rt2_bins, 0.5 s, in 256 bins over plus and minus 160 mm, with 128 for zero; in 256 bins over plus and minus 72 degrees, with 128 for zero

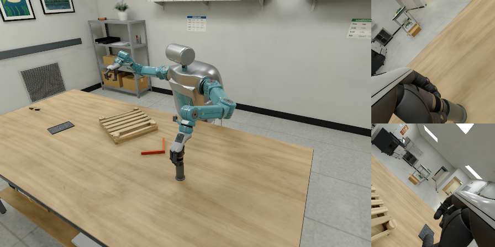R 579 -321 257, 39 14 -91, 86 29 41, 21, tips 16 21 106, 17 71 108, 7 44 74. L 648 541 110, -11 -3 -99, -93 -34 11, 25, tips 16 -24 123, 24 -64 125, 6 -66 125. Base. Camera 1138 1201 761, -55 -68 -49, -77 64 -2

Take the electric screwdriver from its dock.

0 176 119 75 134 145 104 249 128 136 128 129 120 128 128 128 128 128 128 165 128 128 128 227 128 128 128 128 128 128 128 128 128 128 128 128
